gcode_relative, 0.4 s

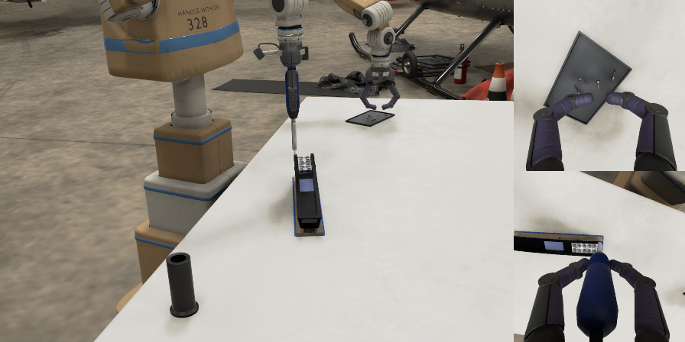R 444 -178 197, 1 -2 -100, -46 89 -2, 26, tips 0 -22 146, 0 20 146. L 477 386 31, 0 0 -100, 93 37 0, 16, tips 0 16 130, 0 -16 131. Base. Camera 1042 -1380 558, -47 80 -37, 87 49 -6

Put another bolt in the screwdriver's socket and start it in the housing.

T1 G91 G1 X0.3 Y-1.0 Z2.3 A0.0 B0.0 C0.0 S11.0
T2 G91 G1 X0.0 Y0.0 Z0.0 A0.0 B0.0 C0.0 S15.7
